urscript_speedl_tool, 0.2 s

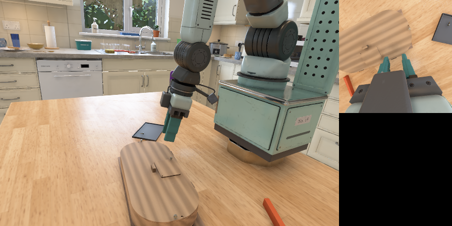R 15 259 534, -20 98 -2, -14 -1 99, 36. Camera 370, 2 35 94, 100 -7 0

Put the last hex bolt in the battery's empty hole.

speedl(in_tool([0.069, 0.207, 0.021, -0.11, -0.19, 0.46]), a=5)
rq_move(158)
